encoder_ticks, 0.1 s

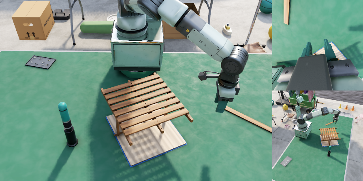R joints -12 61 46 75 -41 64 -23, 459 326 183, -7 1 -100, 99 -9 -7, 38. Camera 1165 22 910, -73 -2 -68, -2 100 0
1906,2743,2566,2903,1584,2771,1789,38

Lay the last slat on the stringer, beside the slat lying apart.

1825,2774,2529,2857,1590,2749,1904,38
